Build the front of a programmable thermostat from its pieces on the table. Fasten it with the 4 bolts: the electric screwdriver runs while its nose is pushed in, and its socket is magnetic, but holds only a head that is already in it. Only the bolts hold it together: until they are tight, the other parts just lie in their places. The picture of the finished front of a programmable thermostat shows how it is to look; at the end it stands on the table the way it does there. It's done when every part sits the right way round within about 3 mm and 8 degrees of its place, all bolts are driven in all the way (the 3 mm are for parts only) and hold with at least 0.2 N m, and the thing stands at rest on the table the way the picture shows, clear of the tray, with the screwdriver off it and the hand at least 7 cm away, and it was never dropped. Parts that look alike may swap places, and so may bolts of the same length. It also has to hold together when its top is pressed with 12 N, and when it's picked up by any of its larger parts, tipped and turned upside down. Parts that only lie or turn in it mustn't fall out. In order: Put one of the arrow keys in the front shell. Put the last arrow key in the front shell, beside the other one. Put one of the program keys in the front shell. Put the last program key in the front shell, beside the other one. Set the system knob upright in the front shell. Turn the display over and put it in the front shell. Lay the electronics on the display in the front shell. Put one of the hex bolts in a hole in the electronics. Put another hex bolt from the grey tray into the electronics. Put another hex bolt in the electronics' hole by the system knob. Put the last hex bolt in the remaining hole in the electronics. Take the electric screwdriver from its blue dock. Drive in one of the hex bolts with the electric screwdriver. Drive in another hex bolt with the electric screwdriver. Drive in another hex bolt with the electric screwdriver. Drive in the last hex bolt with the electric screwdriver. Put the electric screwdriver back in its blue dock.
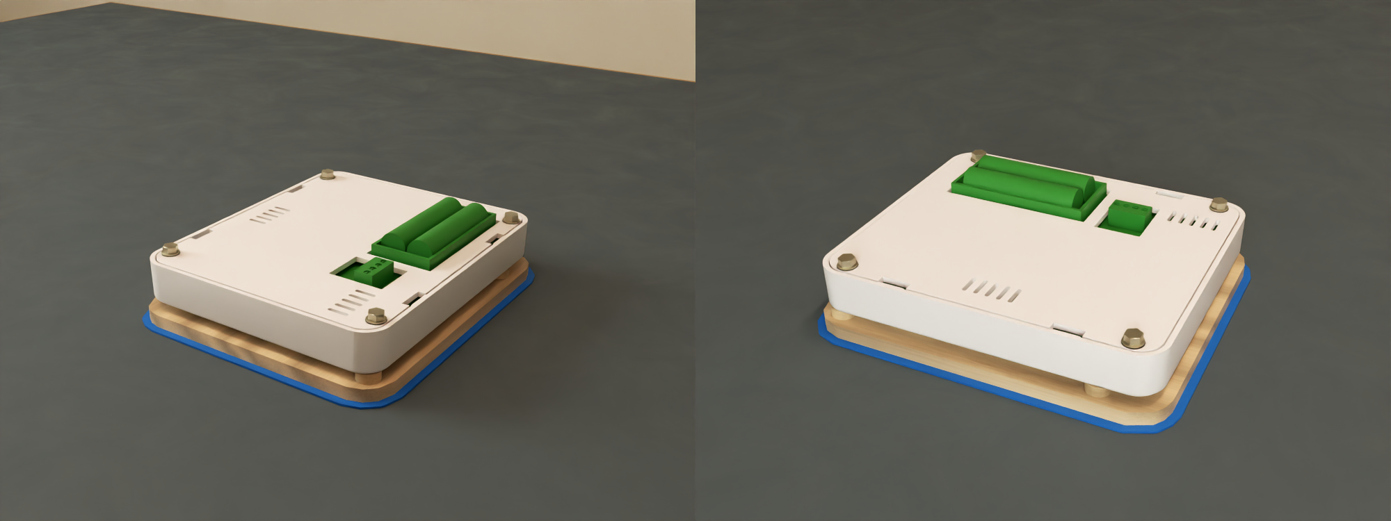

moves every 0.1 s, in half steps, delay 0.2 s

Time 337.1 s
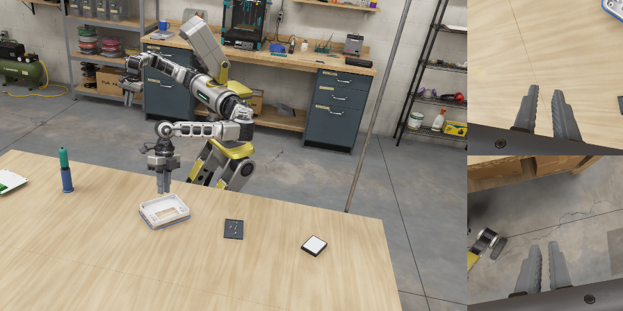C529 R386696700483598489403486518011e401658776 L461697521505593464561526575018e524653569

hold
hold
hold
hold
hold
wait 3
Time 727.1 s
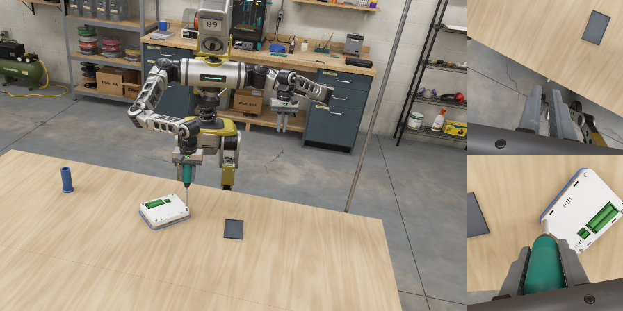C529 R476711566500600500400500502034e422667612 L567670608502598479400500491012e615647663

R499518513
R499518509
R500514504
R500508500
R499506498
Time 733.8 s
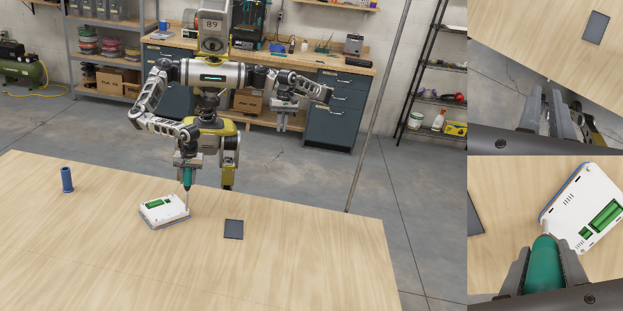C529 R477716568500600500400500502034e421670613 L567670608502598479400500491012e615647663

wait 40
R498494501
R495488498
R485484491
R475484480
R458484465
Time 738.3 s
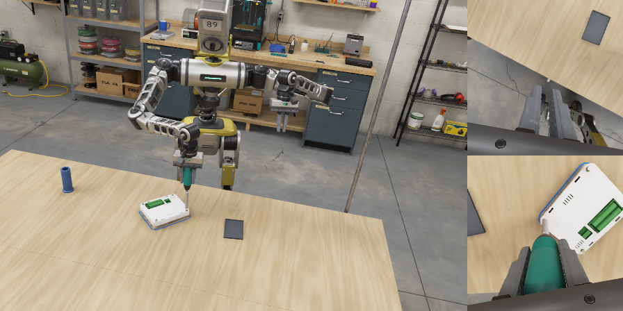C529 R476715567500600500400500502034e421669613 L567670608502598479400500491012e615647663

R439484451e480474493
R430488444
R427494441
R431496446
R440496453
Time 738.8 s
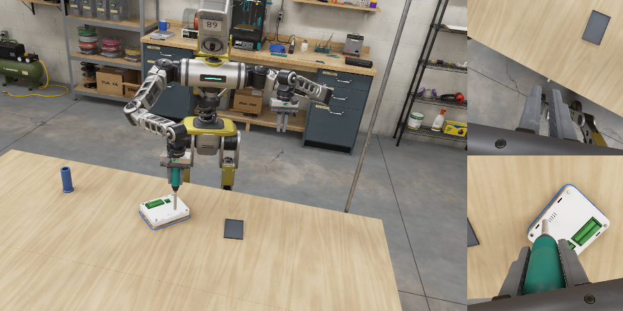C529 R462712556500600500400500502034e417664611 L567670608502598479400500491012e615647663

R455494464
R471496475
R483496485
hold
hold
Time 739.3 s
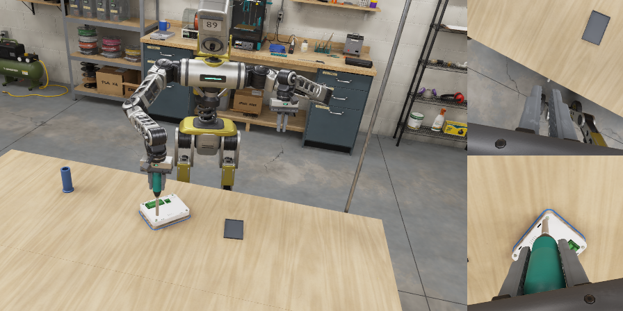C529 R449711546500600500400500502034e417661610 L567670608502598479400500491012e615647663

hold
hold
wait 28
R501502502
R500510506
R501516508
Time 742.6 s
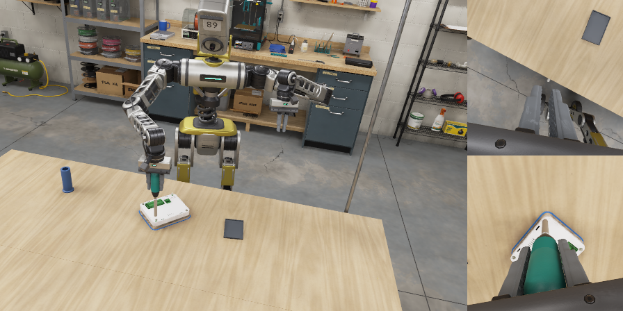C529 R449711546500600500400500502034e417661610 L567670608502598479400500491012e615647663

R501520508
R500516506
R500512504
R501506502
R501504502
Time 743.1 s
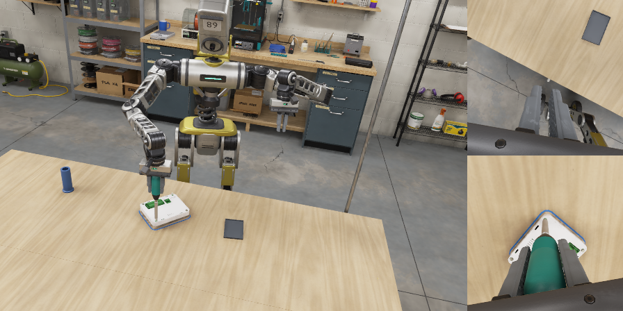C529 R449716547500600500400500502034e416664611 L567670608502598479400500491012e615647663

R500504500
R500506500
R500508500
R500510500
R500512500
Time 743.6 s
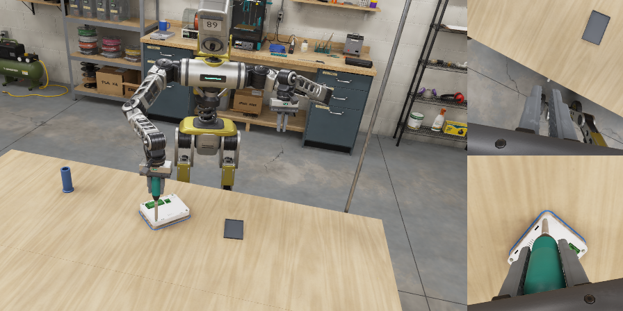C529 R449717547500600500400500502034e416664611 L567670608502598479400500491012e615647663

R500512500
R498512501
hold
R500508500
R500510500
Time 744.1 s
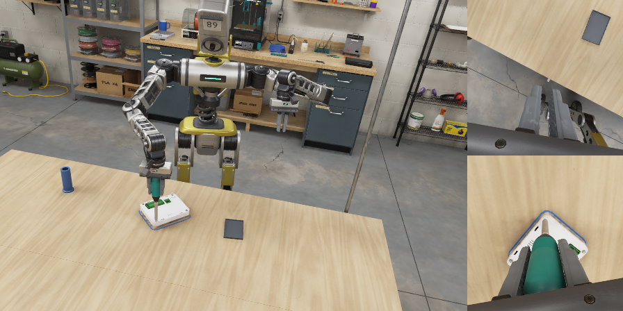C529 R449718547500600500400500502034e416664612 L567670608502598479400500491012e615647663

hold
hold
hold
R500510500
hold
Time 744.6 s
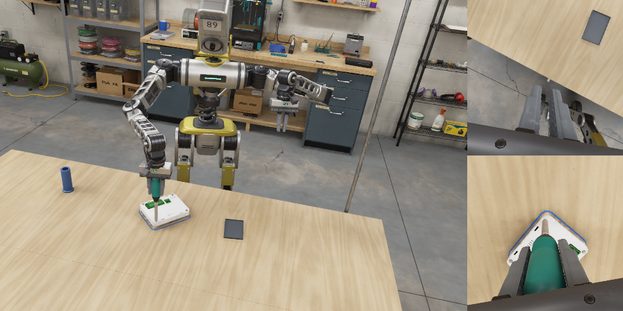C529 R449718547500600500400500502034e417664611 L567670608502598479400500491012e615647663

hold
R500510500
hold
R500510500
hold
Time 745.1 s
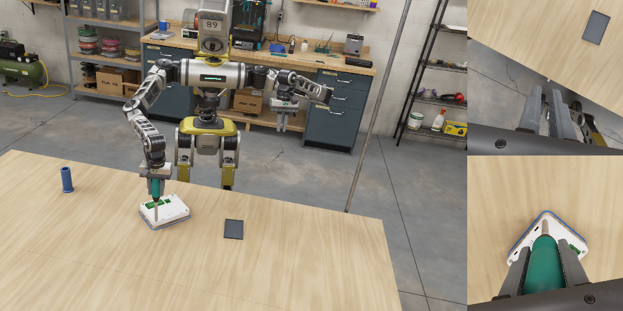C529 R449718547500600500400500502034e417664611 L567670608502598479400500491012e615647663

R500510500
hold
R500512500
hold
hold
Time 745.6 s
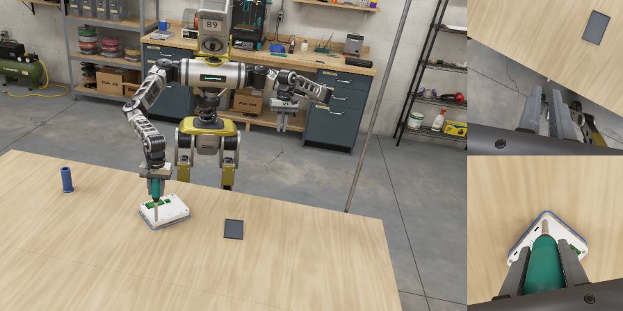C529 R449719547500600500400500502034e417664612 L567670608502598479400500491012e615647663

hold
R500510500
hold
R500510500
hold
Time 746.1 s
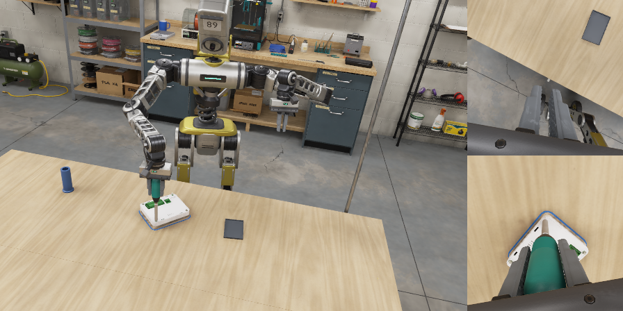C529 R449719547500600500400500502034e417665612 L567670608502598479400500491012e615647663

R500510500
hold
R500512500
hold
hold
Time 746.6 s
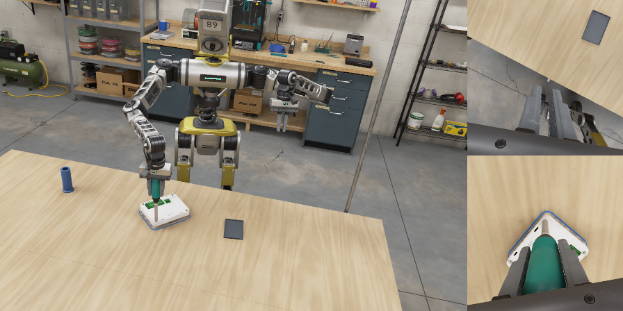C529 R449719547500600500400500502034e417665612 L567670608502598479400500491012e615647663

hold
R500510500
hold
R500512500
hold
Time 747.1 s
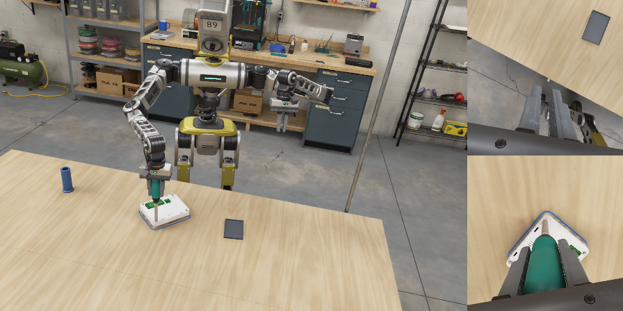C529 R449719547500600500400500502034e417665612 L567670608502598479400500491012e615647663

hold
hold
hold
hold
hold
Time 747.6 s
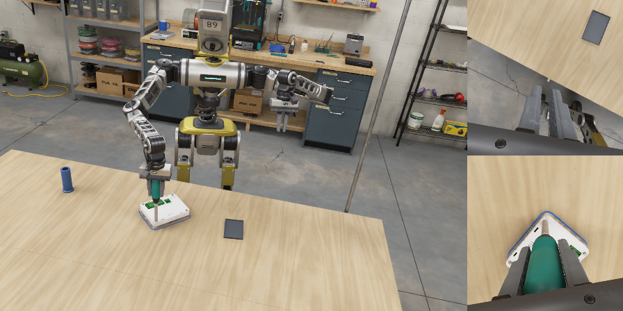C529 R449720547500600500400500502034e417665612 L567670608502598479400500491012e615647663

hold
hold
hold
hold
hold
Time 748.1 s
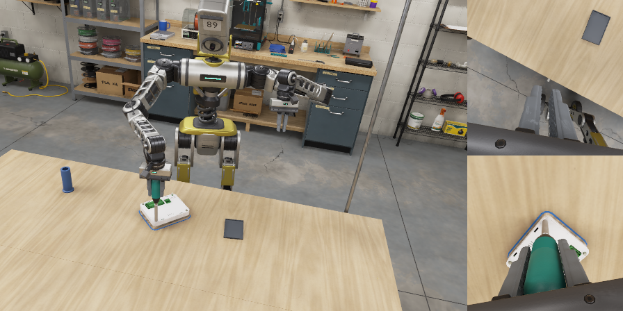C529 R449720547500600500400500502034e417665612 L567670608502598479400500491012e615647663

hold
hold
R500508500
R500506500
R500502500
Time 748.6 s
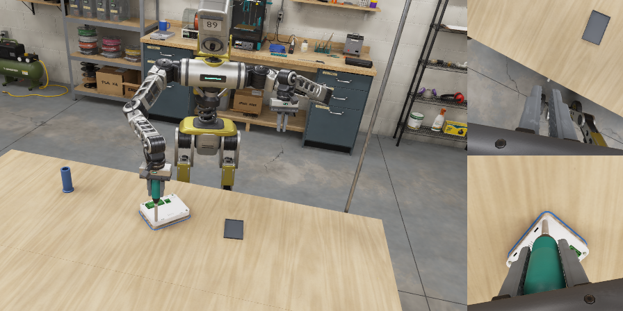C529 R449720547500600500400500502034e417665612 L567670608502598479400500491012e615647663

R500496500
R500492500
R500490500
R500484500
R500482500
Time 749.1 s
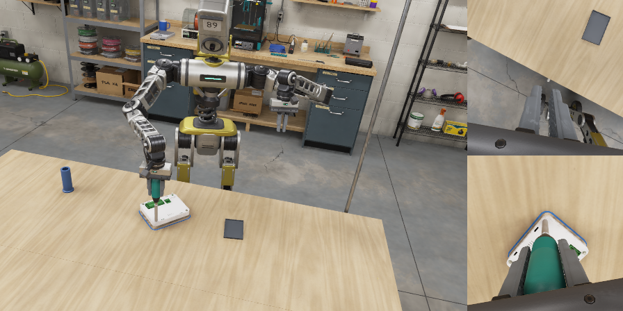C529 R449719547500600500400500502034e416665612 L567670608502598479400500491012e615647663

R500490500
hold
hold
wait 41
R501492502
R502488506
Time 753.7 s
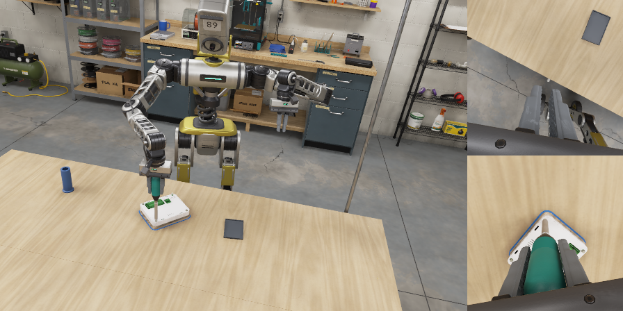C529 R449717547500600500400500502034e416664611 L567670608502598479400500491012e615647663

R504484516
R506484532e471500509
R511484554
R514486572
R517490586
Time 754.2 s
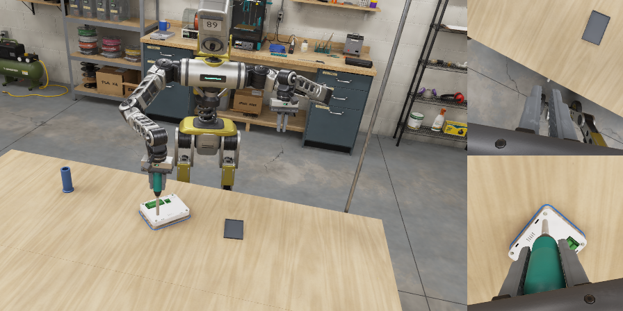C529 R451713554500600499400500502034e410664614 L567670608502598479400500491012e615647663

R521494595
R523498599
R519496596e465514525
R517496584
R513496570
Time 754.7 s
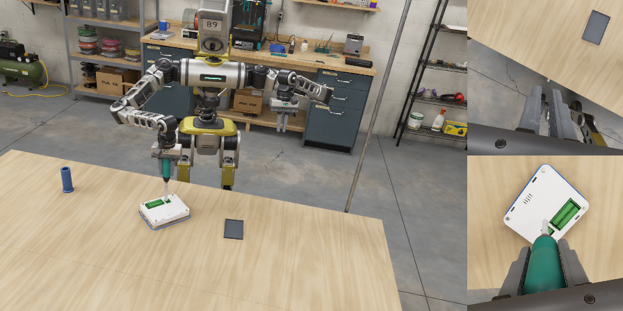C529 R456712578500600499400500502034e399670621 L567670608502598479400500491012e615647663

R510498552
R507498534e489494505
R502498516
hold
R503498501
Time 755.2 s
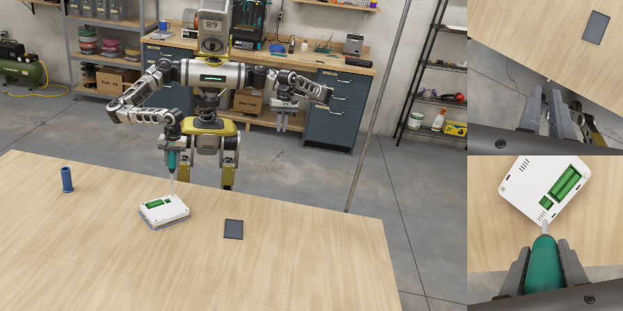C529 R458711590499600500400499502034e395670624 L567670608502598479400500491012e615647663

hold
hold
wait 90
R500504504
R501512508
R502518510
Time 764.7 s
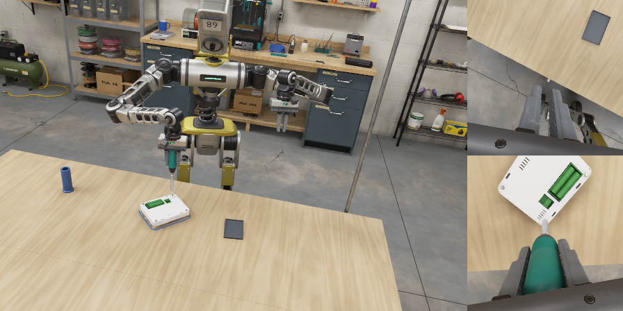C529 R458712591500600500400500502034e396671624 L567670608502598479400500491012e615647663

R500518511
R500516506
R501510502
R500506500
R500504500
